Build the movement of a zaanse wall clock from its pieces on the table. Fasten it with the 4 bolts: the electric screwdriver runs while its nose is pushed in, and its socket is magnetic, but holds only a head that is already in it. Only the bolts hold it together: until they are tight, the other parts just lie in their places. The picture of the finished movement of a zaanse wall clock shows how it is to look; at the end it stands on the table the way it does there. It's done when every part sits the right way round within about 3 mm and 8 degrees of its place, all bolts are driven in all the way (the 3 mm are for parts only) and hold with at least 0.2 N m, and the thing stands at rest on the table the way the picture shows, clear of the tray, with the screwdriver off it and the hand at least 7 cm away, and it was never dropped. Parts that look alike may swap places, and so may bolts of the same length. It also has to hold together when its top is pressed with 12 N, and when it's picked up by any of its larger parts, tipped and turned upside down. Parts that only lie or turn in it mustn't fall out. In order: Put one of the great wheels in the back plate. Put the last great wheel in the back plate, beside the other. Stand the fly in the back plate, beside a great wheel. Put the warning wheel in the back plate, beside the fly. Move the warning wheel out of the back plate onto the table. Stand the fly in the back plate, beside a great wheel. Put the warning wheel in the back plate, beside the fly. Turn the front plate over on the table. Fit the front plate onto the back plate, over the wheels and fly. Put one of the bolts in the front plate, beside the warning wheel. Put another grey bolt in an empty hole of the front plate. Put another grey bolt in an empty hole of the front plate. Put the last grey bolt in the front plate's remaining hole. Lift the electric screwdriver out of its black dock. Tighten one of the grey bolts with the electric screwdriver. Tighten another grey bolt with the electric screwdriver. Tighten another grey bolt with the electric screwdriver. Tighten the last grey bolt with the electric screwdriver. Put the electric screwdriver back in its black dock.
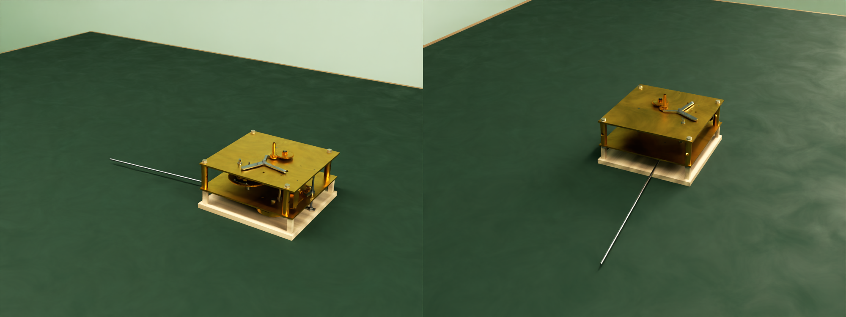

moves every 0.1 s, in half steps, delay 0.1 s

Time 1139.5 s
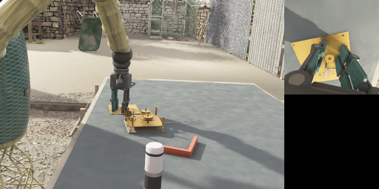C515 R480600575499600501404499529031e453462490

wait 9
R500504500500500500490
R500504500500500500490
R500504500498500502490
R500504500498500502488
R500502500
hold
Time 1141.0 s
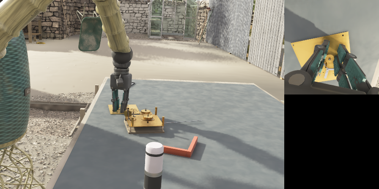C515 R480600575499600501404498529022e453462490

hold
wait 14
R500500500
R500494500
R500482500
R500470500
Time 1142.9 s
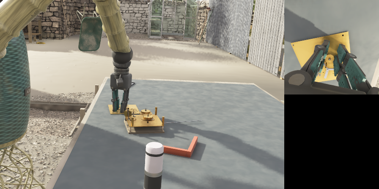C515 R480600575498600500404498529021e453462490

R500460500
R500460500
R500466500
R498476500
R498486500
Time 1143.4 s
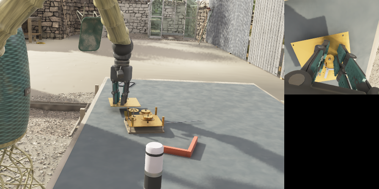C515 R480591575498600500404498529021e450458486

R500494500
hold
hold
hold
R500498500502500498500
hold
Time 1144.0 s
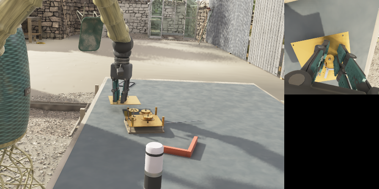C515 R480589575498600500404498529021e449458486

hold
hold
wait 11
R502490496
R505480490
R510468475e491496463
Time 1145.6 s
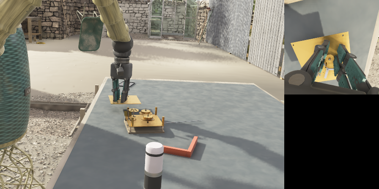C515 R480588574499600501404499529021e448457485

R515460463
R524458446
R529464434
R534478421e485504429
R538490413498502498500e489512427
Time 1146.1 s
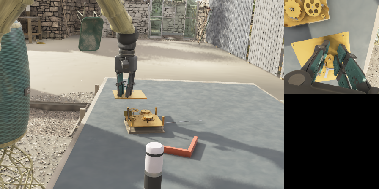C515 R486579560499600501404499529021e444455470

R540496411
R540498411
R538500415
R534504421e490516445
R528508438
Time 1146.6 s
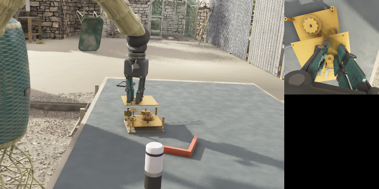C515 R497579536499600501405499530021e441459451

R519510457
R510512477498500498500
R503510492
R500506498
hold
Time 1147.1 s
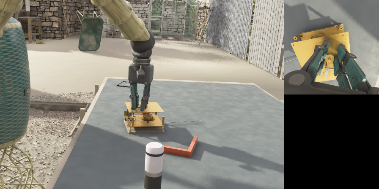C515 R501582527500600500405500530021e440462444

hold
hold
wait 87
R500498500500498498500
R500496500498498496500
R498494498495498492500e492492507
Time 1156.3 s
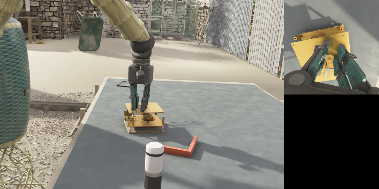C515 R501582527501600499404501529021e440462444

R498490498493498490500
R500488496493496486500
R500490496491494485500
R498494496491496489500
R498494496493498490500
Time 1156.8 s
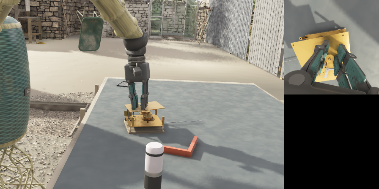C515 R501580526512599492404514525021e437457449

R498498498496498494500
R500498500498498496500
hold
R500498500
hold
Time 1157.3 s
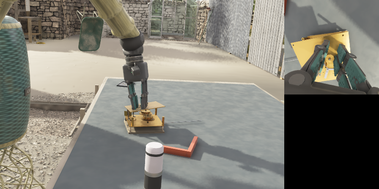C515 R501580525516598489405518524021e435454452

hold
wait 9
R498500500
R498502500
R500502502
R500500502
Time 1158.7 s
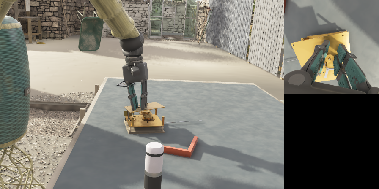C515 R501581525516598489405518524021e435454452

R500500500
hold
R500500500
R500502502
hold
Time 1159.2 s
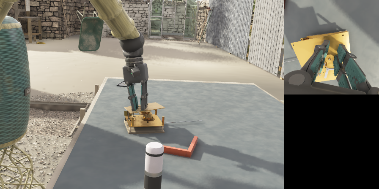C515 R501582525516598490404518524021e435454452

R500498500
hold
hold
hold
hold
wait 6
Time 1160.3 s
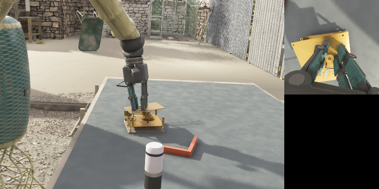C515 R501582525516598490404518524021e435454452

hold
hold
hold
hold
hold
R500500500
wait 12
R498496500
R498496500504502500500
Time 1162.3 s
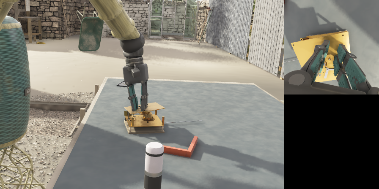C515 R501582525515598490404517524021e436454452

R500500498512502501500
R502506496518500503500
R502506496518500503500
R500502496516500503500
R500500498512500503500
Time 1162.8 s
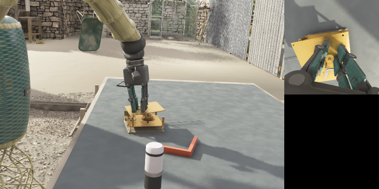C515 R501583524513599502404513526021e435459441

R500502500508500501500
R500502502
R498502500
R498500500
hold
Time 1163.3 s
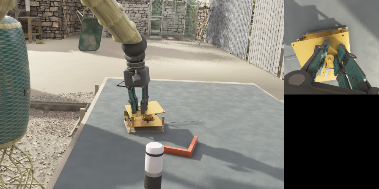C515 R501584524512599506404510527021e436461438

hold
hold
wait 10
R500498500502500500500
R500498500504500500500
R500500500
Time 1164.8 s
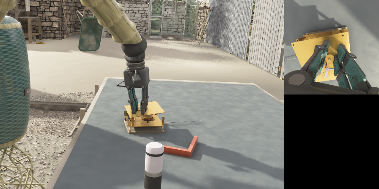C515 R501584524512599507404510527021e436461438

R500500500
hold
hold
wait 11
R500498500500500498500
R500498502498500496500
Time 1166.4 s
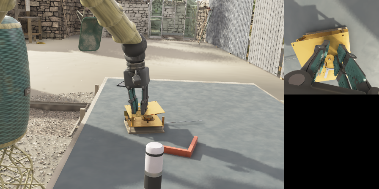C515 R501584524512599508404510527021e435462437

R500500502496500496500
R500500502494500498500
hold
hold
hold
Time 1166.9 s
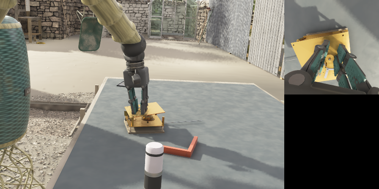C515 R501584524513599503404512526021e436460441

hold
hold
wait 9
R498500502500500498500
R498502502498500498500
hold
